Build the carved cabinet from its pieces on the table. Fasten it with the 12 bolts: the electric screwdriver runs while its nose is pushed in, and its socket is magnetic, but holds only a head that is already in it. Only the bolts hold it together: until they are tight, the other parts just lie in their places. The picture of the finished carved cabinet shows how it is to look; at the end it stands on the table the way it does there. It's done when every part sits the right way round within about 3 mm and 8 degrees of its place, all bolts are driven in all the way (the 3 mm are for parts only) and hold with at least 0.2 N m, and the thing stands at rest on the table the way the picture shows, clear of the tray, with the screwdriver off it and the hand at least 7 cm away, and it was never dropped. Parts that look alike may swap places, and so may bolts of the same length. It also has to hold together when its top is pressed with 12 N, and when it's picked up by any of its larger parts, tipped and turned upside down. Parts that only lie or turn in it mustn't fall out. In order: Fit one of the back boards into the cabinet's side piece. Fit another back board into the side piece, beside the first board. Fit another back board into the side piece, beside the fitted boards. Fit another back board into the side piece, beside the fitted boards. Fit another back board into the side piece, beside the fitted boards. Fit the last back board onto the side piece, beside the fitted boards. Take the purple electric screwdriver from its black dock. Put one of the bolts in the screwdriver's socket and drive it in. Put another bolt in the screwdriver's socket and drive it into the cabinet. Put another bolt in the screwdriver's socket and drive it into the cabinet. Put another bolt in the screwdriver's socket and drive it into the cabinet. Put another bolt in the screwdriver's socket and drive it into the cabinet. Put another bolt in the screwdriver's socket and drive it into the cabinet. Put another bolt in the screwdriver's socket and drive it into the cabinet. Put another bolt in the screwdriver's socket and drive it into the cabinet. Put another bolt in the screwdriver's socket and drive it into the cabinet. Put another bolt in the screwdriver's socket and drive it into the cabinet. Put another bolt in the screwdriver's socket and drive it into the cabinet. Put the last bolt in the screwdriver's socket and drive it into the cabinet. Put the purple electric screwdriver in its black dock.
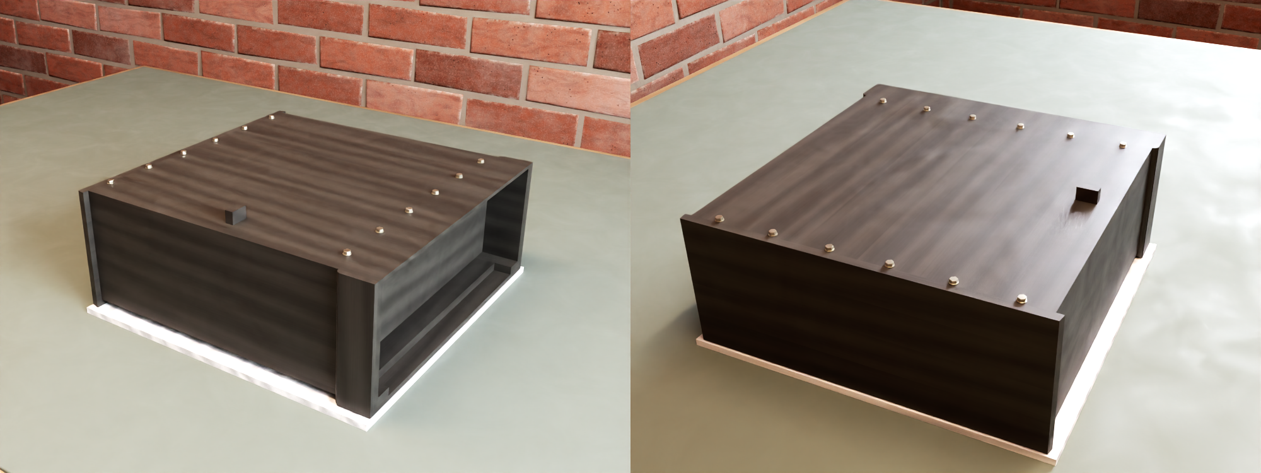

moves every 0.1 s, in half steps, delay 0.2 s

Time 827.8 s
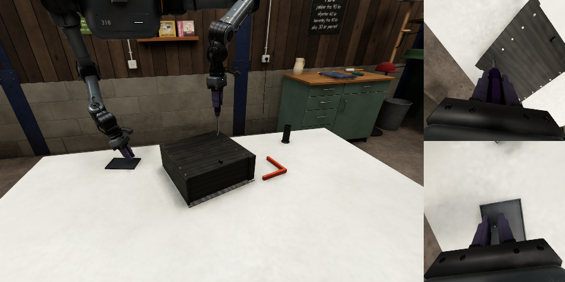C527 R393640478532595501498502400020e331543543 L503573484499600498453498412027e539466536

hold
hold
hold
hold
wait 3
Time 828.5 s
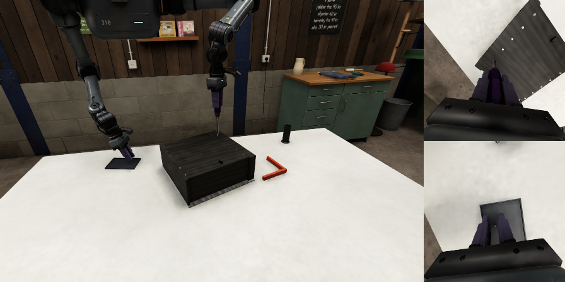C527 R393640478532595501498502400020e331543543 L503573484499600498453497412027e539466536

hold
hold
hold
hold
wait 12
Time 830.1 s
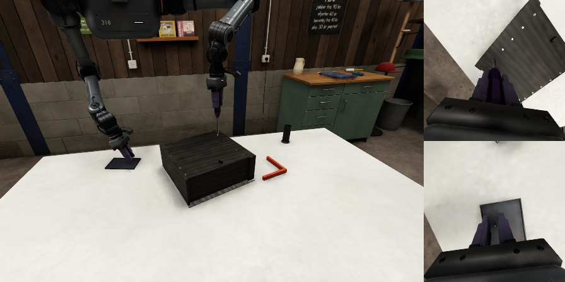C527 R393640478532595501498502400020e331543543 L503573484499600498453497412027e539466536

hold
hold
hold
hold
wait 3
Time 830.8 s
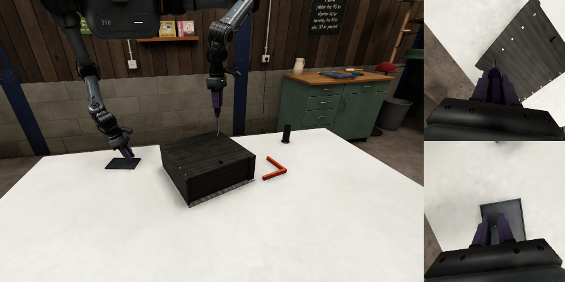C527 R393640478532595501498502400020e331543543 L503573484499600498453497412027e539466536

hold
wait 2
R500502500500498500491 L502500499
R501504502 L503502497
R503504501500498500500 L505502496
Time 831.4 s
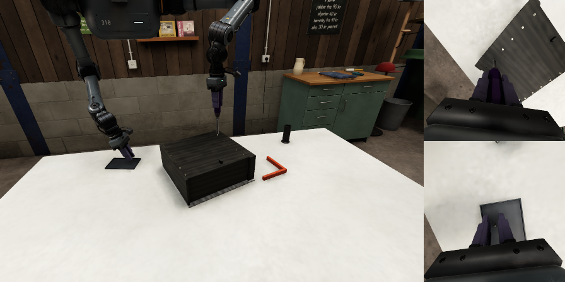C527 R393640478532595501498502400020e331543543 L503573484499600498453497412027e539466536

R501504502 L504502499
R501506502500498500500 L504502499
R501508502 L503504501
R502508499500498500500
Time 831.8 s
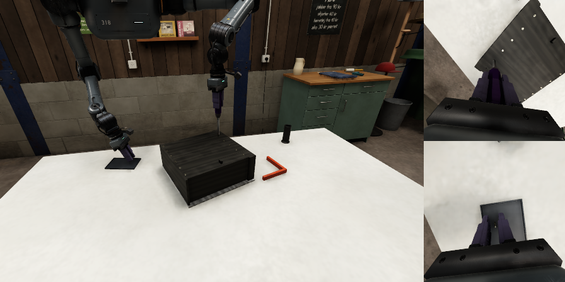C527 R393641479532595502499502400020e331543542 L503574484499600498453497412027e539466536

R500506500 L500502500
R500506500 L499502498
R500506500 L500502500
R500504500 L500502500e501508504
